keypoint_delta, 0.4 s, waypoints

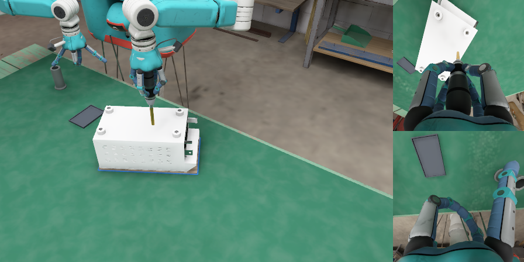R -434 691 1164, 1 100 0, -10 0 100, 0, tips 0 -5 111, 91 0 113, 0 5 110, -94 0 111. L -127 551 801, 1 100 0, 94 -1 -34, 22, tips 0 17 122, 18 0 122, 0 -18 122, -17 0 122. Base. Camera 848, 0 66 75, 100 0 0

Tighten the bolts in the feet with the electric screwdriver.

R500501500500499500500499500t500500500i504500497m500499499r500500500 L561508498489500508515500492t500474482i463501469m502535475r535501474
